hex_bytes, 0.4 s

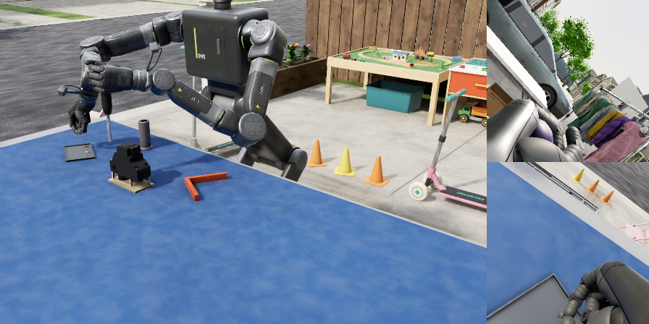R -573 604 1734, 5 99 -14, -71 14 69, 0, tips 18 40 106, 19 54 107, 7 44 69, -10 41 62, -22 40 55. L -457 319 1505, -94 -11 33, 31 13 94, 0, tips 35 -63 103, 20 -36 69, 5 -35 69, -10 -31 64, -22 -32 59. Base. Camera 1423, 0 38 93, 100 0 0

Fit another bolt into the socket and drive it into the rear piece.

7F97707959F88C966EFFF80080080080080080080080080080080080080080080088B8428567E37F87F4FFF800800800800800800800800800800800800800800800800800800
